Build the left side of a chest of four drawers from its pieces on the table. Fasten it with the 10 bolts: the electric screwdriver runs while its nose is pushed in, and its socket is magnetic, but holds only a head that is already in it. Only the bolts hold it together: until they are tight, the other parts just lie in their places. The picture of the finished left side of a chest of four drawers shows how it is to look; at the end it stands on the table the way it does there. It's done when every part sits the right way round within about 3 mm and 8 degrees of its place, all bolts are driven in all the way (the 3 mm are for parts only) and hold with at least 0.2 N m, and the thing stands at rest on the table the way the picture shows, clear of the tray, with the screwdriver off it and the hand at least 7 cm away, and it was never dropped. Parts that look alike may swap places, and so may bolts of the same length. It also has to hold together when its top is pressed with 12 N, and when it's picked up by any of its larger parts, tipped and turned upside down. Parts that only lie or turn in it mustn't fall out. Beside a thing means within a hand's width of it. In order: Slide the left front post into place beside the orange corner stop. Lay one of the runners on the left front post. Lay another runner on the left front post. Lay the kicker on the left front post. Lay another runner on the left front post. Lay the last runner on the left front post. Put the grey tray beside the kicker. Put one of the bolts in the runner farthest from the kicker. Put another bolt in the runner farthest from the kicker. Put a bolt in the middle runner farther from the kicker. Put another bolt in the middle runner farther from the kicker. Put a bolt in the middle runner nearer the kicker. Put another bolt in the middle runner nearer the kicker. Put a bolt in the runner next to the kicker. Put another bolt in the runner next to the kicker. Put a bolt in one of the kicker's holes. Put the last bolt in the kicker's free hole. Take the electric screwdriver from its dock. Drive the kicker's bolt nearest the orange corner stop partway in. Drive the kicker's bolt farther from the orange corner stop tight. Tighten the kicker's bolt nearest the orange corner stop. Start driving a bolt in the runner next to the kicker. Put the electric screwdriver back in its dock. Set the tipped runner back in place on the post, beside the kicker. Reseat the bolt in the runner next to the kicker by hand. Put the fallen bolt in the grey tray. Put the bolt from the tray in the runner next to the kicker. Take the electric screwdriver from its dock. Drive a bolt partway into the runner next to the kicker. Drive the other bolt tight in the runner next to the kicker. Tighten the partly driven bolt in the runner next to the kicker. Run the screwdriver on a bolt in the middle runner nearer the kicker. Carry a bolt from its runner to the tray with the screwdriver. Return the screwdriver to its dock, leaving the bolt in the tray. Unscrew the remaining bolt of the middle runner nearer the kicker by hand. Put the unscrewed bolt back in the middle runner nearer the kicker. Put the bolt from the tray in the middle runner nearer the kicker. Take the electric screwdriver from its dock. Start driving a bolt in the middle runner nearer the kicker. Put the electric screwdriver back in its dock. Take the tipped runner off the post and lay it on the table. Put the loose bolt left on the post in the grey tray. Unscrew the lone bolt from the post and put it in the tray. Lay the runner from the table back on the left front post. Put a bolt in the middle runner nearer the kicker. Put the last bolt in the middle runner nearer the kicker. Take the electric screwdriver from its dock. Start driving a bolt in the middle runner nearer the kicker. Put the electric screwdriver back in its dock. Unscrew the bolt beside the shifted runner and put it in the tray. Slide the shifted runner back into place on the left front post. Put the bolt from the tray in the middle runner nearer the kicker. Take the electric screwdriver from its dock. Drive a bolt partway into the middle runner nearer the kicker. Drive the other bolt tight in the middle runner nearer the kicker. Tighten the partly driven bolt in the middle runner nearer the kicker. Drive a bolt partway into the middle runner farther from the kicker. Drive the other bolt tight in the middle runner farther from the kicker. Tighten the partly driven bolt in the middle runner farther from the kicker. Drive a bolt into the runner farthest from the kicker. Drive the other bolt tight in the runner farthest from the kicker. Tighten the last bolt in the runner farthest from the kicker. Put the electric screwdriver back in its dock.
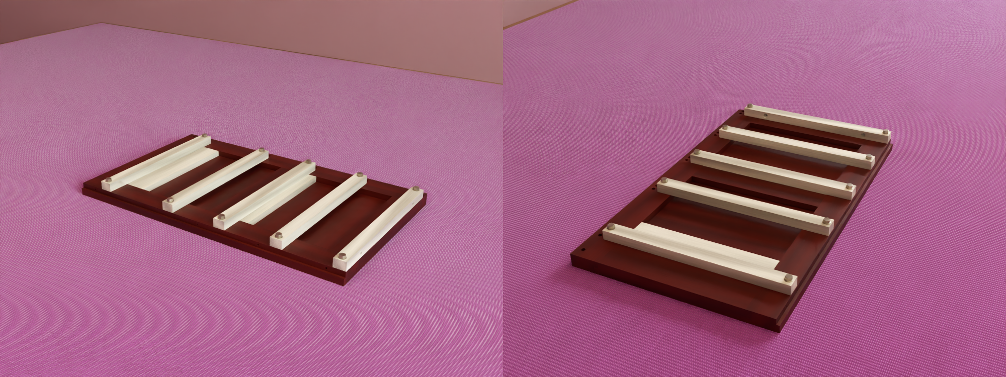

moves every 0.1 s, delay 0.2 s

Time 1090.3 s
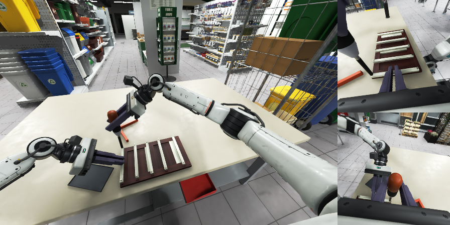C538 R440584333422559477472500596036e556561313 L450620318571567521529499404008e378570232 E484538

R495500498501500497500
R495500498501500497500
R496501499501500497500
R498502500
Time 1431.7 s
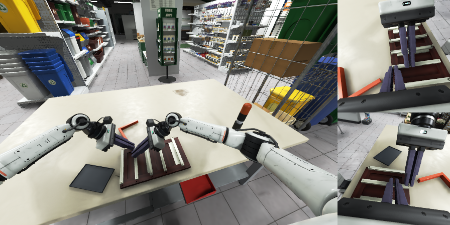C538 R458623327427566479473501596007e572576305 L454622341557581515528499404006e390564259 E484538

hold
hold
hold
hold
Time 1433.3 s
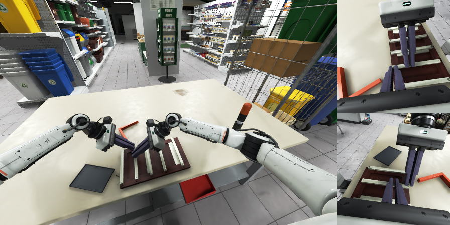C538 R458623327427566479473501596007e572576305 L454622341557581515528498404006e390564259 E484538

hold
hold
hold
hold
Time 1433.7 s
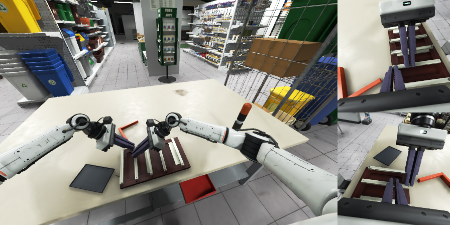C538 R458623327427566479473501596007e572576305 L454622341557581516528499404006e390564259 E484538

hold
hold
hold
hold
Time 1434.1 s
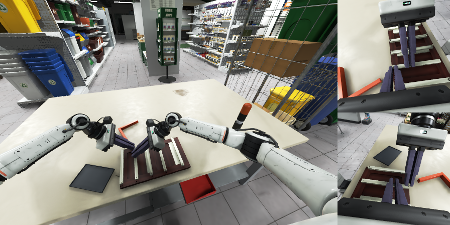C538 R458623327428566479473501596007e572576305 L454622341557581516528499404006e390564259 E484538

hold
hold
hold
hold
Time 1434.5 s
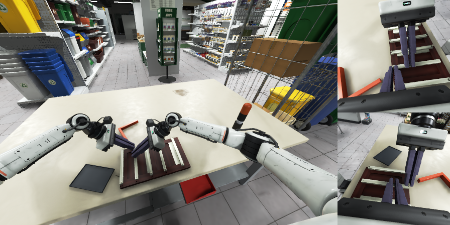C538 R458623327428566479473501596007e572576305 L454622341557581516528499404006e390564259 E484538

hold
hold
hold
hold
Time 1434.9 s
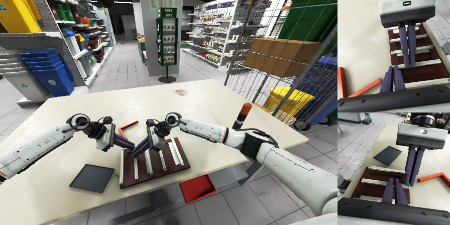C538 R458623327428566479473501596007e572576305 L454622341557581516529499404006e390564259 E484538

hold
hold
hold
hold
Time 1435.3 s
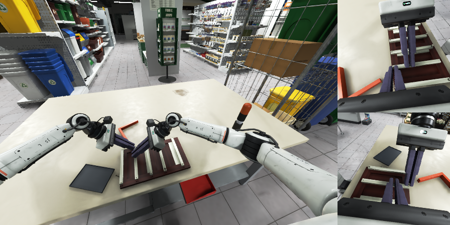C538 R458623327427565479473501596007e572576305 L454622341557581516528499404006e390564259 E484538

hold
hold
hold
hold
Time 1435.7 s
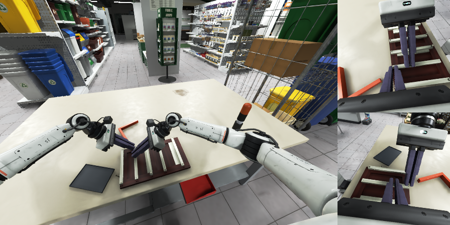C538 R458623327427565479473501596007e572576305 L454622341557581515528498404006e390564259 E484538

hold
hold
hold
hold
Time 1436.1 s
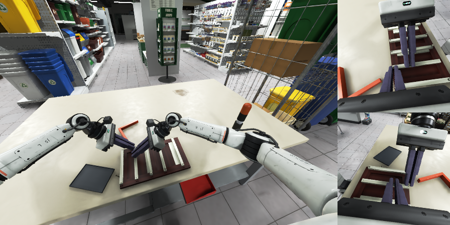C538 R458623327427565479473501596007e572576305 L454622341557581515528498404006e390564259 E484538

hold
hold
L500499500
L500498500
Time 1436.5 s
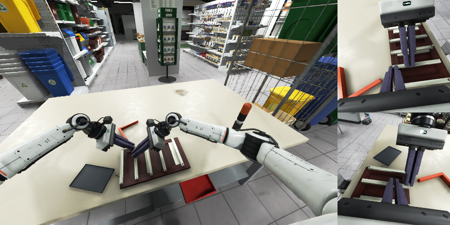C538 R458623327427566479473501596007e572576305 L454622341557581516528499404006e390564259 E484538

hold
L500498501
L500497501
L500497501
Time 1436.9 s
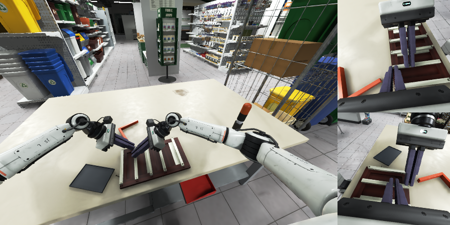C538 R458623327427566479473501596007e572576305 L454622341557581515528499404006e390564259 E484538

L500497500
L500497500
L500497500
L499497500
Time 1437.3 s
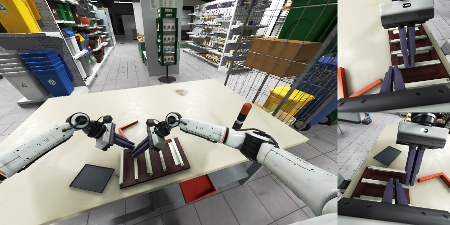C538 R458623327427566479473501596007e572576305 L454621341557581515528499404006e390563259 E484538

L500496500
L500496500
L500496500
L500498501
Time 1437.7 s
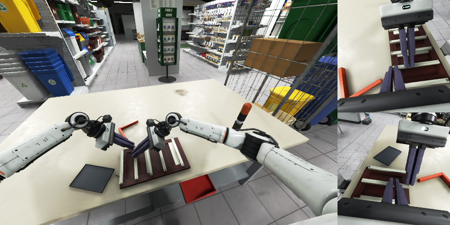C538 R458623327427566479473501596007e572576305 L454620341557581516528499404006e389563259 E484538

L500500500
hold
R500500500500500500500
hold
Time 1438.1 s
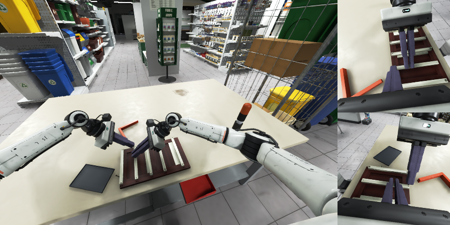C538 R458623327427566479473501596007e572576305 L454619341557581516528499404000e389562259 E484538

L500501500
L500501500
hold
hold
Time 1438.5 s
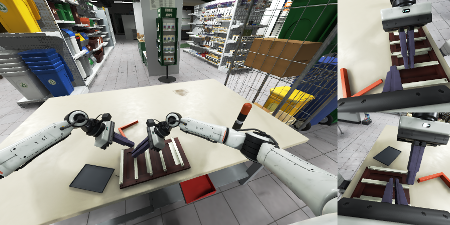C538 R458623327427565479474501596007e572576305 L454619341557581516528499404000e389562259 E484538

hold
hold
hold
hold
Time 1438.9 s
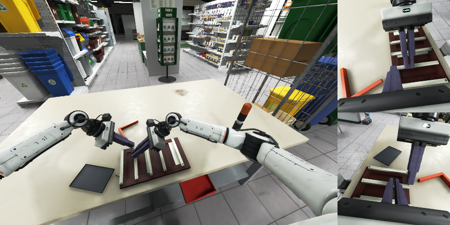C538 R458623327427566479473501596007e572576305 L454619341557581516528499404000e389562259 E484538

hold
hold
hold
hold
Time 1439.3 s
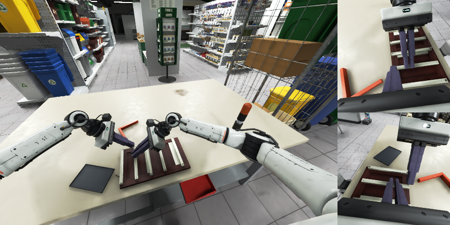C538 R458623327427566479473501596007e572576305 L454619341557581516528499404000e389562259 E484538

hold
hold
hold
hold
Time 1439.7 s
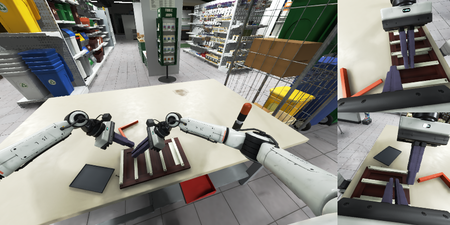C538 R458623327427566479473501596007e572576305 L454619341557581516528499404000e389562259 E484538

hold
hold
hold
hold
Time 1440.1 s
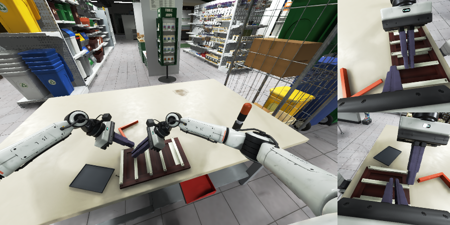C538 R458623327427566479473501596007e572576305 L454619341557581516528499404000e389562259 E484538

hold
hold
hold
hold
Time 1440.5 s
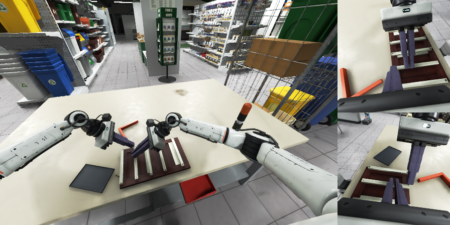C538 R458623327427566479473501596007e572576305 L454619341557581516528499404000e389562259 E484538

hold
hold
hold
hold
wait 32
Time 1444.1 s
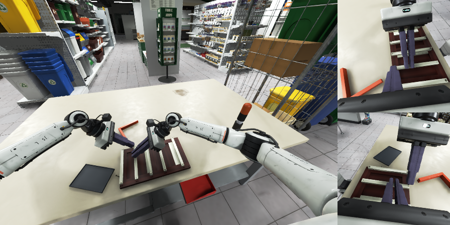C538 R458623327427566479473501596007e572576305 L454619341557581516528499404000e389562259 E484538

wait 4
L500500500500500500514
L500500500500500500513
hold
hold
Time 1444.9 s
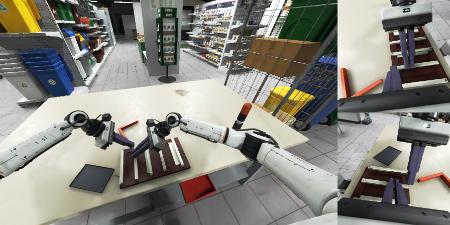C538 R458623327427566479473501596007e572576305 L454619341557581516528499404000e389562259 E484538

hold
hold
hold
hold
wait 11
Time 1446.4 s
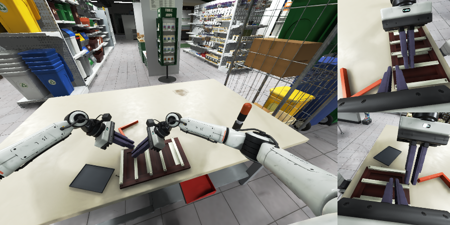C538 R458623327427566479473501596007e572576305 L454619341557581516528499404013e389562259 E484538

hold
hold
hold
hold
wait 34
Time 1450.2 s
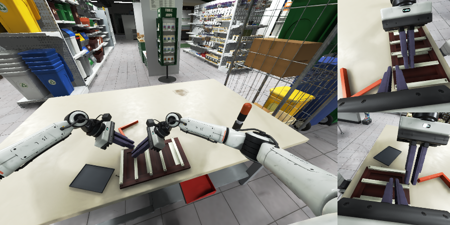C538 R458623327427566479473501596007e572576305 L454619341557581516528499404013e389562259 E484538

hold
hold
hold
hold
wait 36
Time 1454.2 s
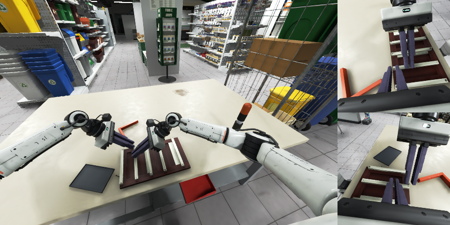C538 R458623327427566479473501596007e572576305 L454619341557581516528499404013e389562259 E484538

hold
hold
hold
hold
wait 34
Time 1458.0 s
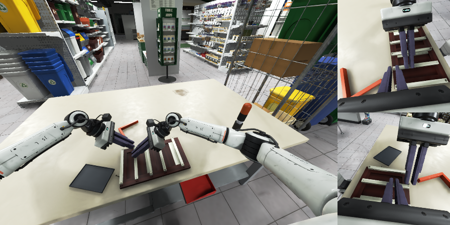C538 R458623327427566479473501596007e572576305 L454619341557581516528499404013e389562259 E484538

hold
hold
hold
hold
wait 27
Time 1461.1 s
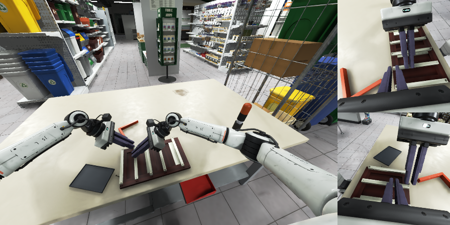C538 R458623327427566479473501596007e572576305 L454619341557581516528499404013e389562259 E484538

hold
hold
hold
hold
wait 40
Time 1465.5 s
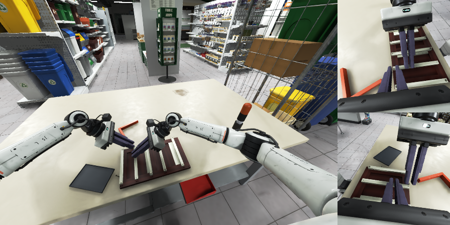C538 R458623327427566479473501596007e572576305 L454619341557581516528499404013e389562259 E484538

hold
hold
hold
hold
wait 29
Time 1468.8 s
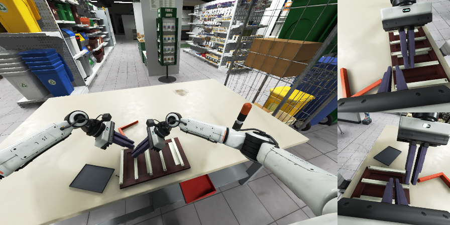C538 R458623327427566479473501596007e572576305 L454619341557581516528499404013e389562259 E484538

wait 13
R500501500 L500500500500500501503
R499502499500500499500 L500500500499500504500
R499504499 L501500500497500508500
R500506499500499499500 L501501500497500511500
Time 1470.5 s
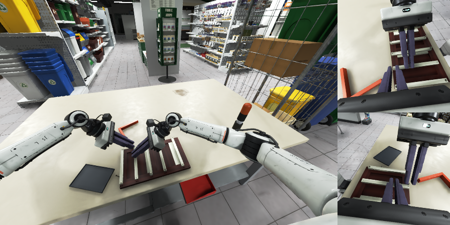C538 R458623327427566479474501596007e572576305 L454619341556582516528499404013e389562259 E484538

R501507500 L500501501497500513496
R501507500 L500501501496500513500
L499501501496500512500
L499500500497500510500
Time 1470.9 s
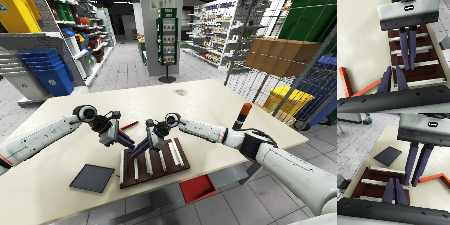C538 R457623327428566479473501596007e571576305 L454619341541590512528499404015e392558264 E484538

L499500500498500507500
hold
hold
hold
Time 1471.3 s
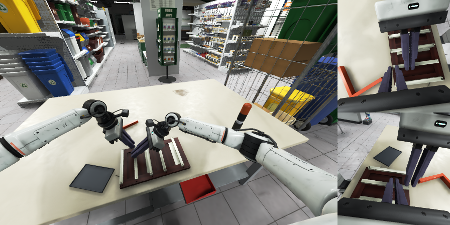C538 R457623327427565479473501596007e571576305 L454619342529595508528499404012e397554269 E484538

hold
hold
hold
hold
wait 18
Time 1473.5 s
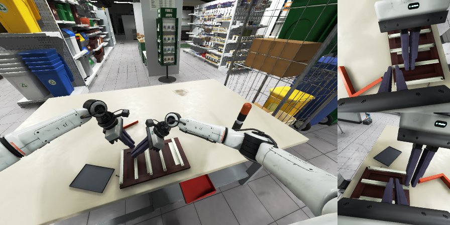C538 R457623327427565479473501596007e571576305 L454619342529595508528499404012e397554269 E484538

hold
hold
hold
hold
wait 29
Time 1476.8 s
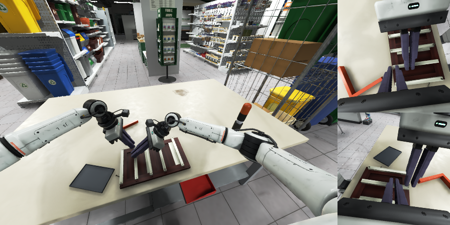C538 R457623327427565479473501596007e571576305 L454619342529595508528499404012e397554269 E484538

hold
hold
hold
hold
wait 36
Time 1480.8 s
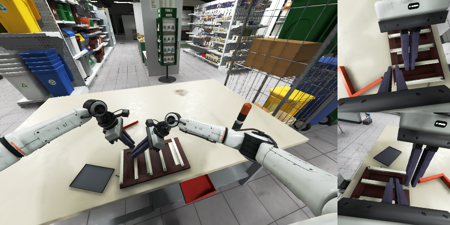C538 R457623327427565479473501596007e571576305 L454619342529595508528499404012e397554269 E484538

L500502500
L500504500
L500505500
L500505501
L500505501
L500504500
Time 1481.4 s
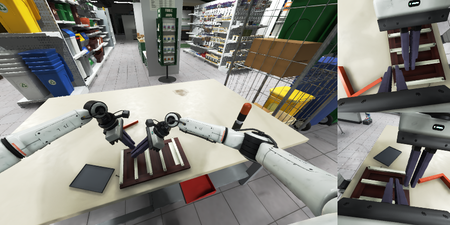C538 R457623327427565479473501596007e571576305 L455621341529595508528499404012e397554269 E484538

L500503500
hold
hold
L500501500500500501488
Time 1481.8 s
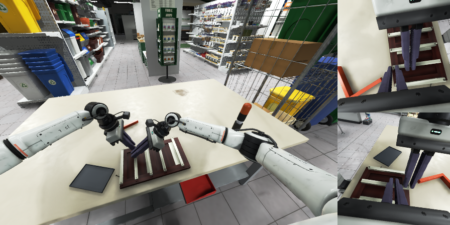C538 R457623327427565479473501596007e571576305 L455622341529595508528499404012e397555269 E484538

hold
hold
hold
hold
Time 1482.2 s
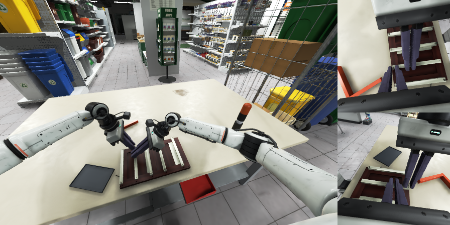C538 R457623327427565479473501596007e571576305 L455622341528596508528500404012e397555269 E484538

hold
hold
hold
hold
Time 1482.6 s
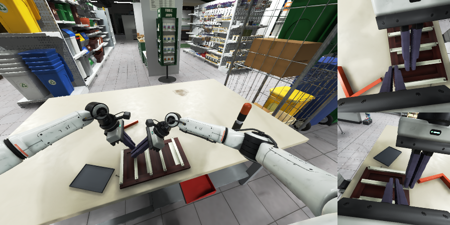C538 R457623327427565479473501596007e571576305 L455622341528596508529500404007e397555269 E484538

hold
hold
hold
hold
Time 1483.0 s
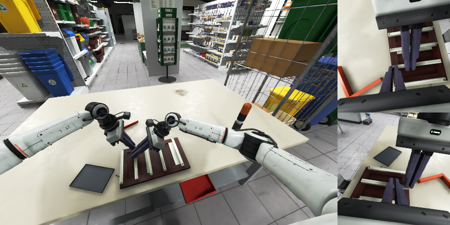C538 R457623327427565479473501596007e571576305 L455622341528596508529500404006e397555269 E484538

hold
hold
hold
hold
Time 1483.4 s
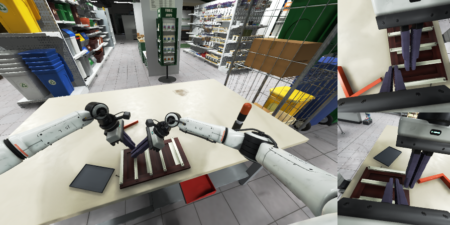C538 R457623327427565479473501596007e571576305 L455622341528596508529500404006e397555269 E484538

hold
hold
hold
hold
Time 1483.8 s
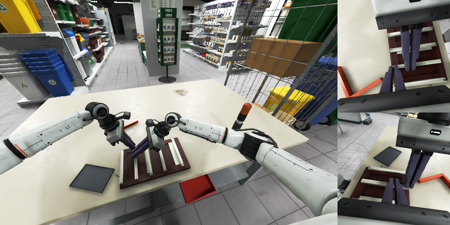C538 R457623327427565479473501596007e571576305 L455622341529595508528500404006e397555269 E484538

hold
hold
hold
hold
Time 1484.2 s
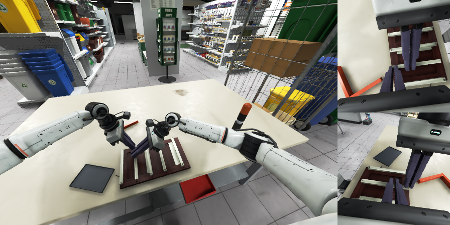C538 R457623327427565479473501596007e571576305 L455622341528596508529500404006e398555269 E484538

hold
L501500501500500500500
hold
hold
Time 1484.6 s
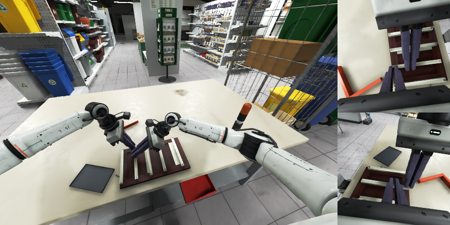C538 R457623327427565479473501596007e571576305 L455622341529595508529500404007e397555269 E484538

hold
hold
L500501501
hold
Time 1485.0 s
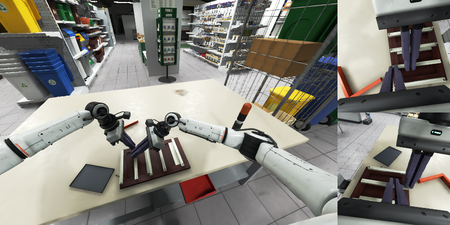C538 R457623327428566479473501596007e571576305 L455622341529596508529499404006e398555269 E484538

hold
hold
hold
hold
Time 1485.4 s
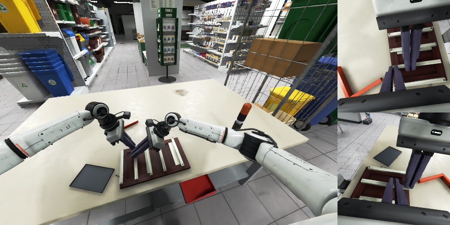C538 R457623327428566479473501596007e571576305 L455622341529595507528499404006e398555270 E484538

hold
hold
hold
hold
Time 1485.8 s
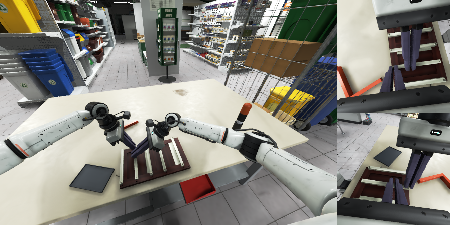C538 R457623327427565479473501596007e571576305 L455622342529595508528499404006e398555269 E484538

hold
hold
hold
hold
